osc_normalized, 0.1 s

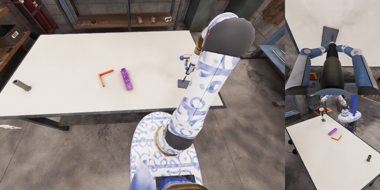R 487 -200 149, 0 -2 -100, 88 -48 1, 23, tips 0 -20 146, 16 10 146, -17 9 147. Base. Camera 6 148 700, 48 -2 -88, -5 -100 0

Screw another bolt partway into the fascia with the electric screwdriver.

[0.002, 0.003, -0.014, 0.000, 0.000, 0.000, 0.89, 0.000, 0.000, 0.000, 0.000, 0.000, 0.000, 0.000, 0.000, 0.000, 0.000, 0.000, 0.000]
